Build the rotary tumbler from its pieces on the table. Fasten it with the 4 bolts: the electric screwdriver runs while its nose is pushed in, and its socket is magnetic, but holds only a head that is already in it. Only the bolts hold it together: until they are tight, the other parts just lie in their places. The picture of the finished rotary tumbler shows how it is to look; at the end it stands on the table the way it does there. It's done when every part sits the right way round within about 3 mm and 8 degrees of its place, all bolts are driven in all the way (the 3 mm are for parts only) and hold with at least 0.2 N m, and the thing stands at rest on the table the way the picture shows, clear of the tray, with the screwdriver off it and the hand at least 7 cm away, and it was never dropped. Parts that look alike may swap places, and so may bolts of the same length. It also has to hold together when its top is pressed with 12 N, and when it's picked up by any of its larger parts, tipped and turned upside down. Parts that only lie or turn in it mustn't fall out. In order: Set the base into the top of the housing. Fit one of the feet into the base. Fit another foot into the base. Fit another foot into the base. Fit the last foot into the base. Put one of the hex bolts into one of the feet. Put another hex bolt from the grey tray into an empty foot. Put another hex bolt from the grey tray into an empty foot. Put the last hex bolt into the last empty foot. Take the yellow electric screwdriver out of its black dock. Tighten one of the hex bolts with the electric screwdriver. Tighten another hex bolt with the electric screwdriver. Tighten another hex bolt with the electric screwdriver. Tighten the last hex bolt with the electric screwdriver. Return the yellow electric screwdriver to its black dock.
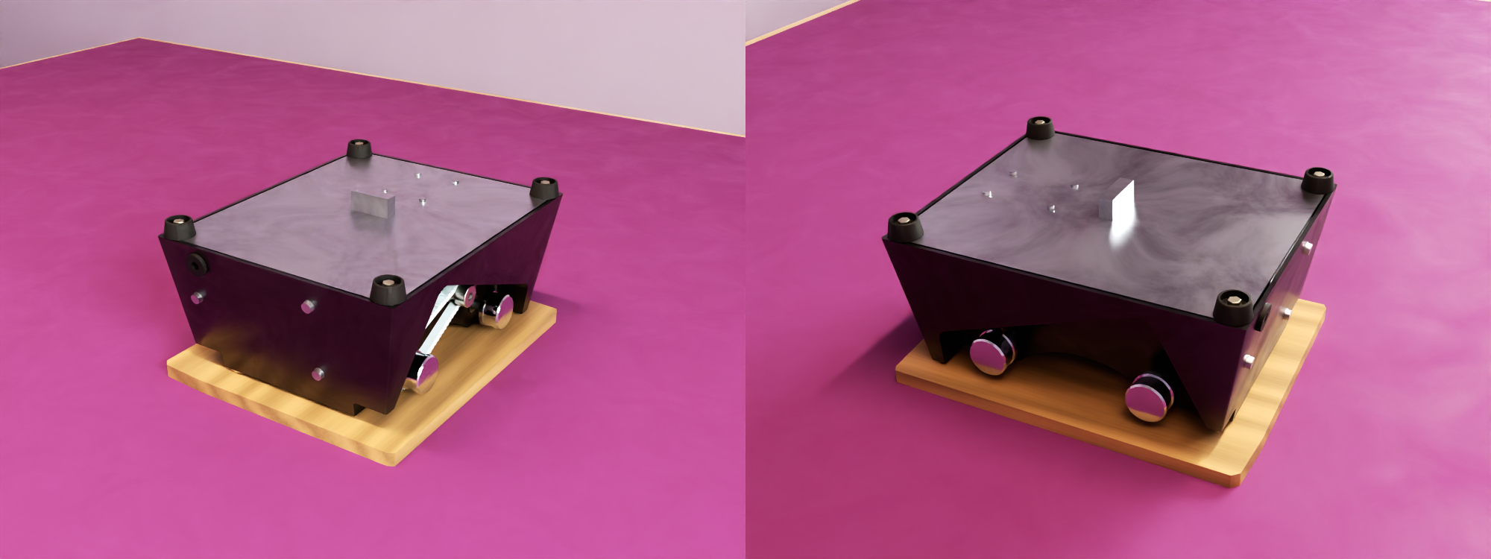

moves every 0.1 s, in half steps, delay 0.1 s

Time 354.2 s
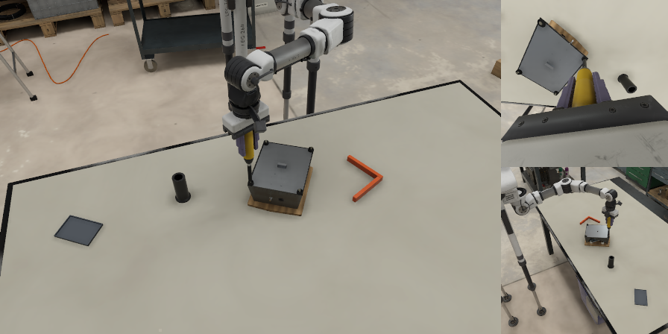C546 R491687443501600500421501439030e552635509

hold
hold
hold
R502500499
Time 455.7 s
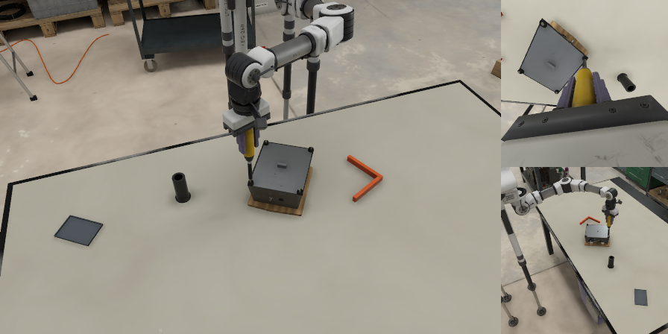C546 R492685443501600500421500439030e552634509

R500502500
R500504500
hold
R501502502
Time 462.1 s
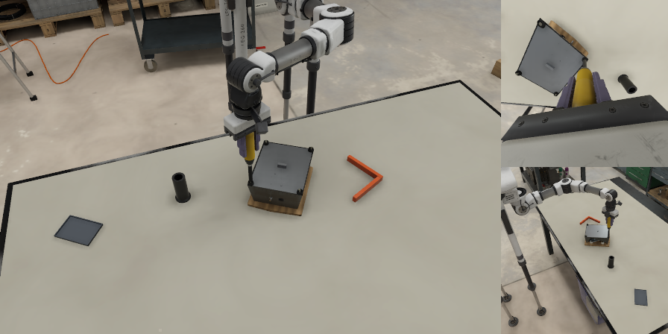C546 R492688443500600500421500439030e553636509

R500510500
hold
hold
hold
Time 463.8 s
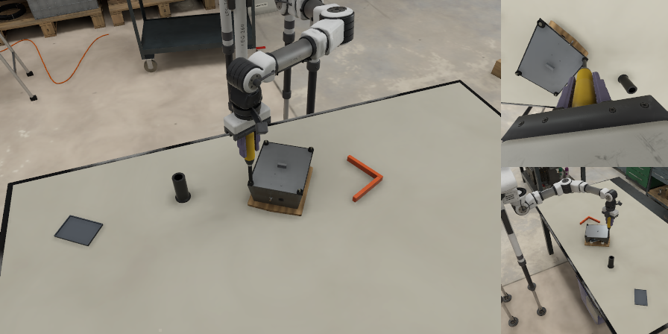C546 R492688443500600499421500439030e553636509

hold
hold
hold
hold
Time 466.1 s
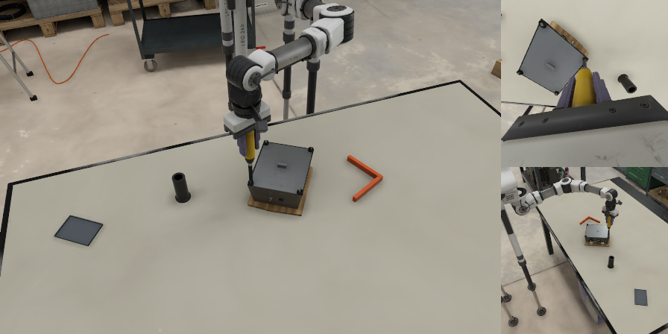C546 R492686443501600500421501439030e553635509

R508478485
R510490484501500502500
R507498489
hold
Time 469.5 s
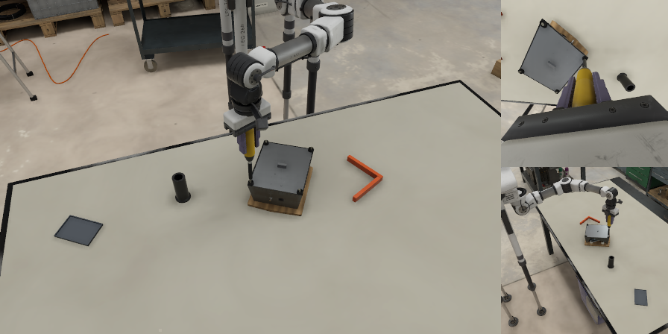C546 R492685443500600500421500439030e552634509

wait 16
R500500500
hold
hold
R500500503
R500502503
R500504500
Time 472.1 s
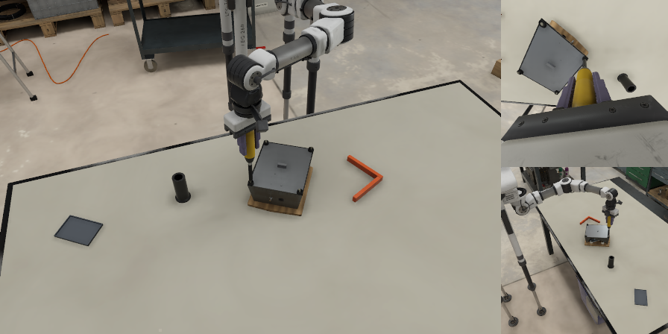C546 R492686443500600500421500439030e553635509

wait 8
R497498500
R494498500
R493498501
R496500501
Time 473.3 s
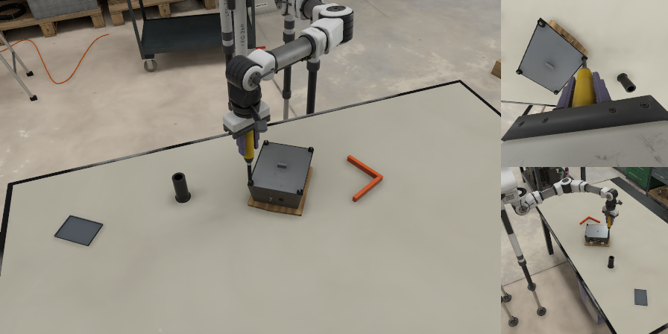C546 R491686443500600500421500439030e552635509

R497502500
R500504500
hold
R500502500
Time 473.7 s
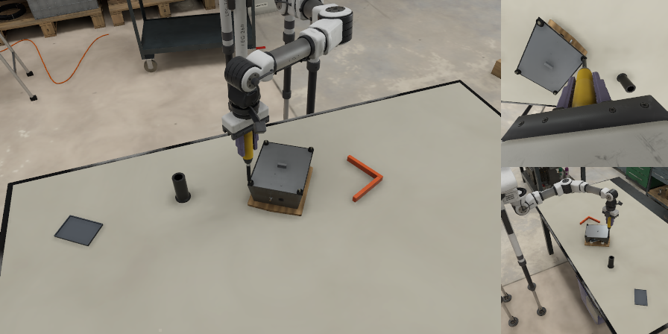C546 R491687443500600500421500439030e552635509

hold
R500500500
hold
hold
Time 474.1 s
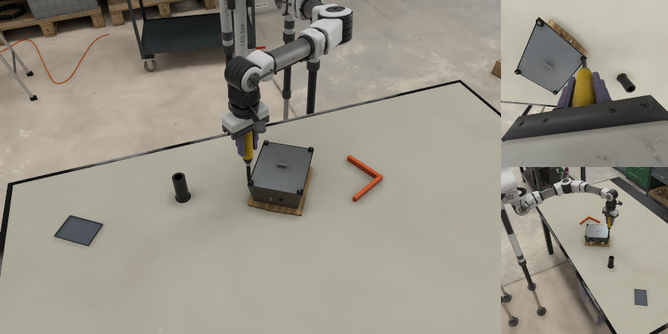C546 R491687443500600500421500439030e552635509

hold
hold
hold
hold
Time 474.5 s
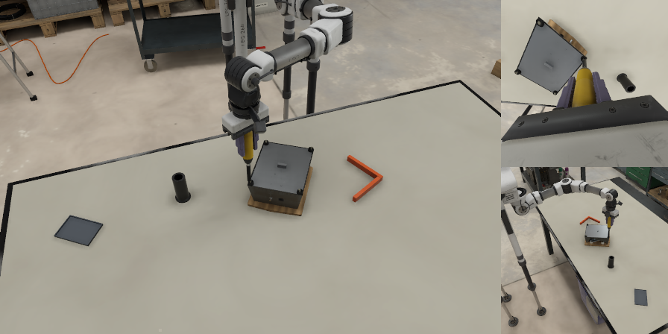C546 R491687443500600500421500439030e552635509

hold
hold
hold
hold
R503500500
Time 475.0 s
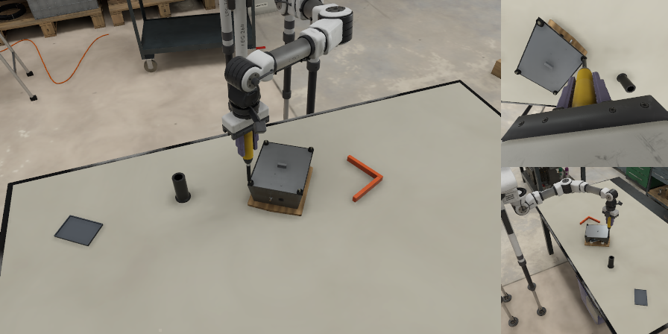C546 R491687443500600500421500439030e552635509

R507500499
R507500499
R506500500
hold
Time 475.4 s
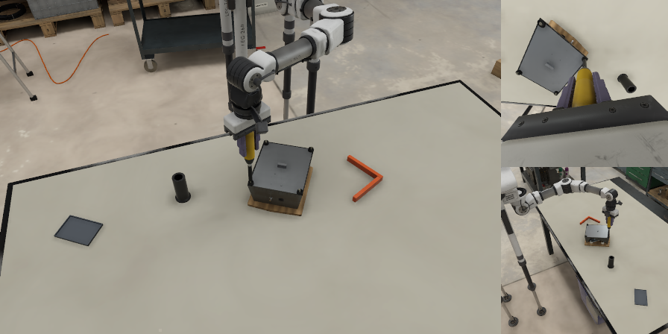C546 R492687443500600500421500439030e552635509

R503500500
hold
hold
hold
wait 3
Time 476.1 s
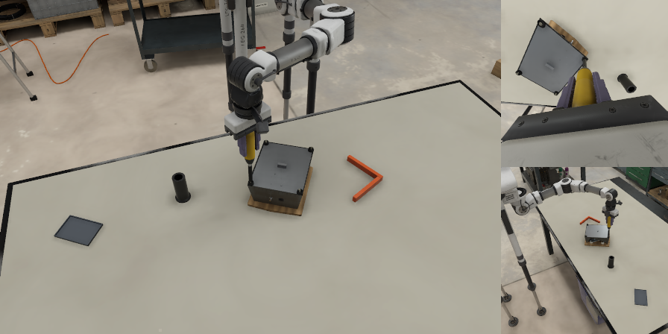C546 R492687443500600500421500439030e553636509

hold
hold
hold
hold
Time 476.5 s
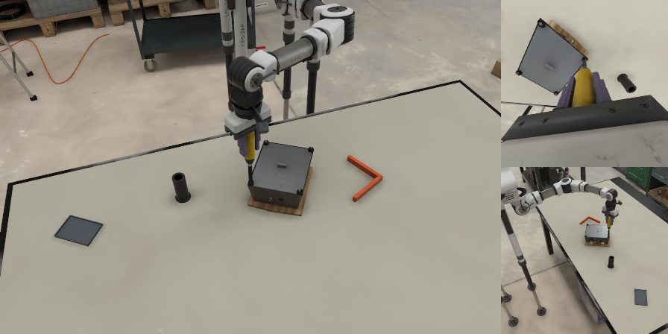C546 R492687443499600500421500439030e553636509

hold
hold
hold
hold
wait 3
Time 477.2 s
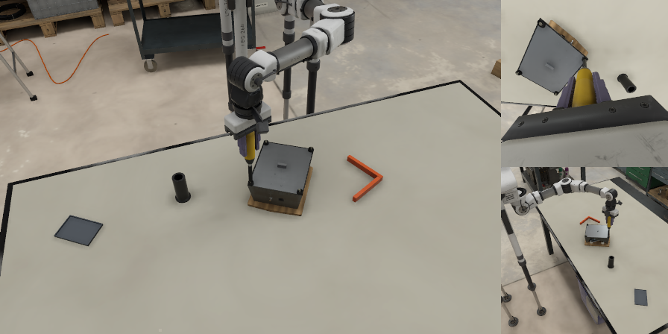C546 R492687443499600500421500439030e553636509

hold
R500504500
R500510500
R500512500
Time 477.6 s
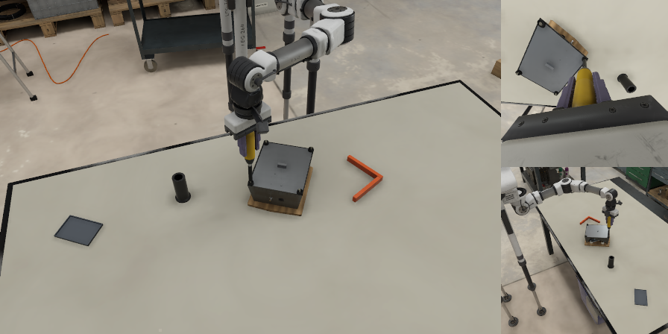C546 R492687443499600500421500439030e553636509

R502510499
hold
R502508499
R502510499
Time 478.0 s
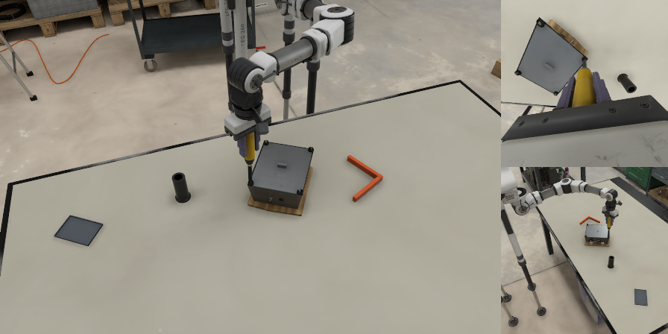C546 R492688443499600500421500439030e553636509

hold
hold
R502510499
hold
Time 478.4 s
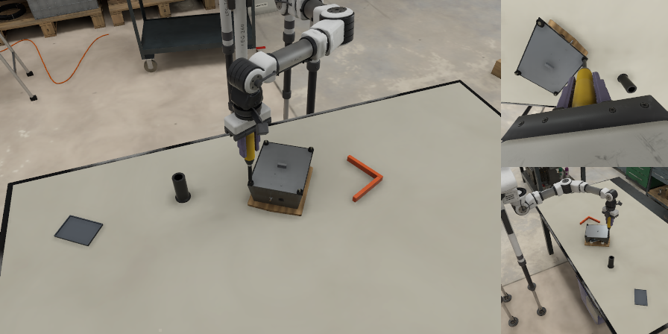C546 R492688443499600500421500439030e553636509

hold
hold
R502510499
hold
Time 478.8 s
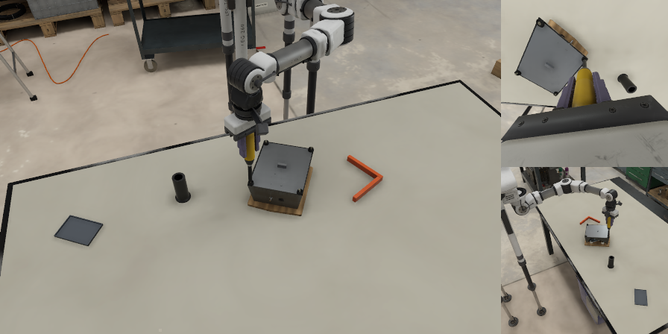C546 R492688443499600500421500439030e553636509

hold
hold
hold
R502512499
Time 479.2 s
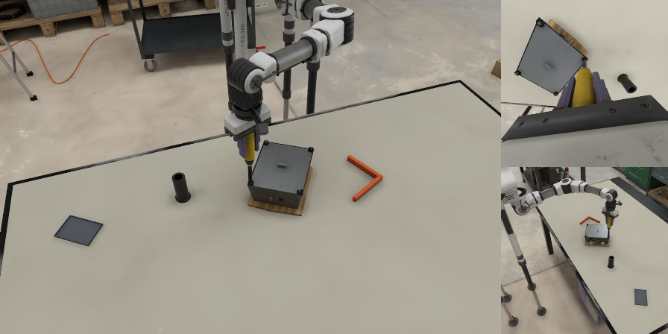C546 R492688443499600500421500439030e553636509

hold
R502510499
hold
hold
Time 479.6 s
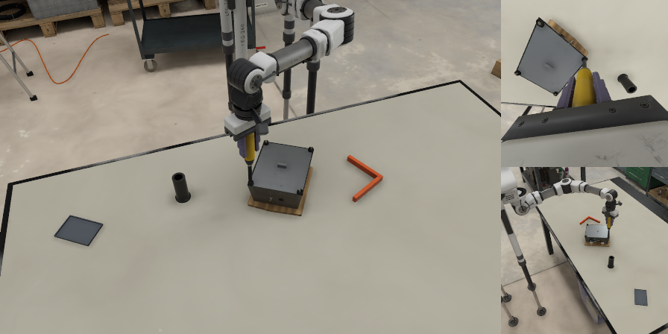C546 R492688443499600500421500439030e553636509

hold
hold
hold
hold
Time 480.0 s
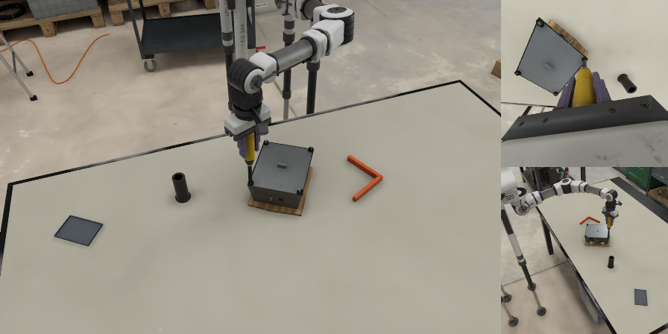C546 R492688443499600500421500439030e553636509

hold
hold
hold
R502512499
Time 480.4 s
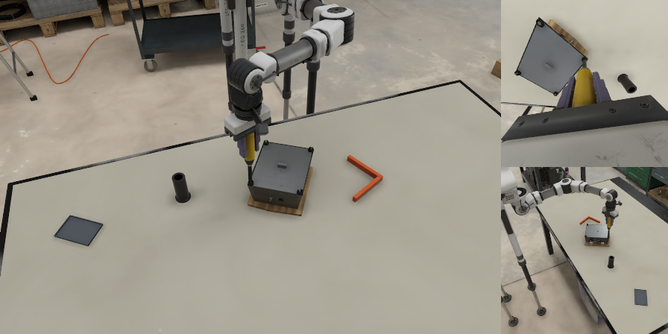C546 R492688443499600500421500439030e553636509

hold
R502510499
hold
hold
hold
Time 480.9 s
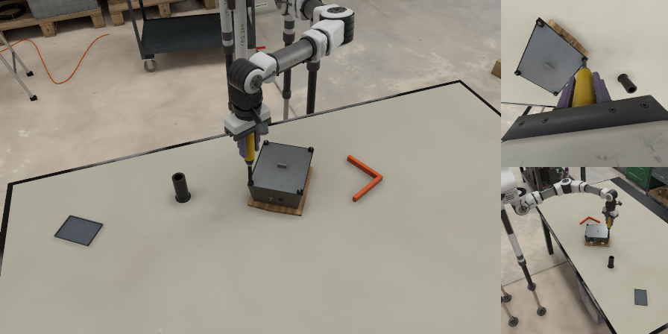C546 R492688443499600500421500439030e553636509

hold
hold
hold
hold
hold
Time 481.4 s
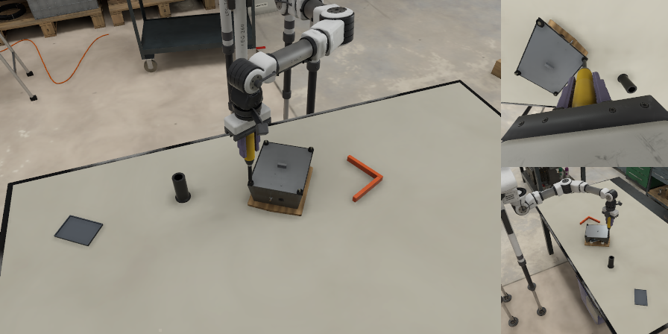C546 R492688443499600500421500439030e553636509

hold
hold
hold
hold
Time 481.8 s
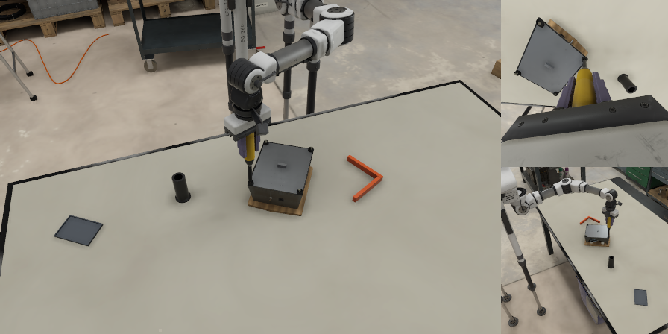C546 R492688443499600500421500439030e553636509

hold
hold
R503500500
R503488500
R505478496
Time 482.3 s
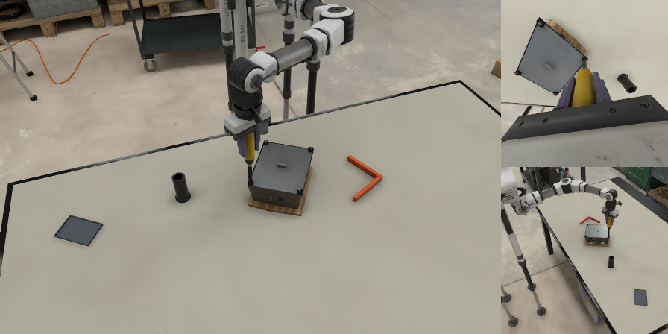C546 R492688443499600500421500439030e553636509

R506472492500500497500
R508474488
R511486485499500498500
R510496487
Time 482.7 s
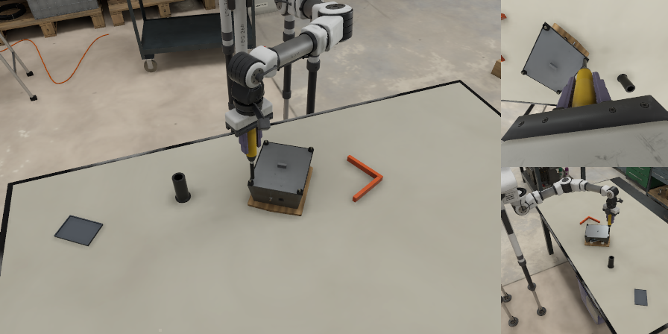C546 R494683441501600500421501439030e552634509

hold
hold
hold
hold
